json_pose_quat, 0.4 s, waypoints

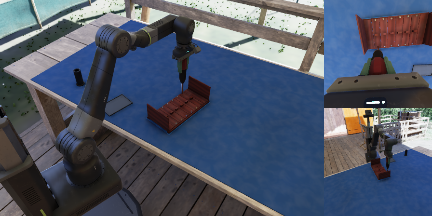R 682 80 177, 0 0 -100, -99 -13 1, 34. Base. Camera -75 -755 958, 44 59 -68, 79 -61 -2
{"arm": {"position": [0.682, 0.080, 0.177], "rotation": [0.003, 0.752, -0.659, 0.000], "gripper": 0.034}, "base": [0.000, 0.000, 0.000]}

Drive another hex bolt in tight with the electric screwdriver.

{"arm": {"position": [0.683, 0.080, 0.184], "rotation": [0.000, 0.751, -0.660, 0.001], "gripper": 0.000}}
